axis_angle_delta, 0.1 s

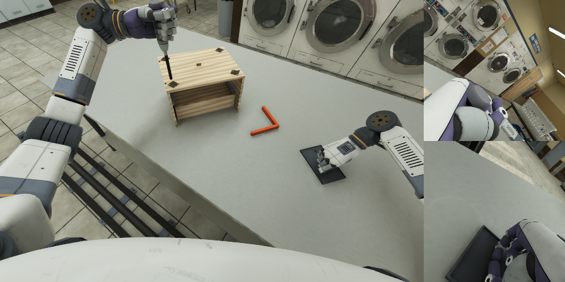R 441 -385 -1, -3 6 -100, -46 89 6, 0, tips 18 39 105, 19 55 107, 6 45 63, -10 42 57, -22 41 52. L 579 133 410, -60 -80 0, -80 60 -6, 0, tips 35 -65 102, 20 -39 66, 5 -38 66, -9 -33 62, -22 -31 60. Base. Camera 123 6 581, 58 5 -81, 8 -100 0

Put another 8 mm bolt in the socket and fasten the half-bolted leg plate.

right position: -0.1 -0.1 0.7; thumb: 0.1 0.3 -0.1; index: 0.1 -0.3 -0.2; middle: 0.0 -0.1 0.1; ring: 0.0 0.0 0.0; little: 0.0 -0.1 0.0
left position: 0.0 0.0 0.1; rotation: 0.72 -0.69 -0.04 0.3; thumb: 0.0 -0.2 -0.1; index: 0.1 -0.7 -1.1; middle: 0.0 -0.7 -1.1; ring: -0.1 -1.0 -0.9; little: -0.1 -1.0 -1.2
base: 0.0 0.0 0.0
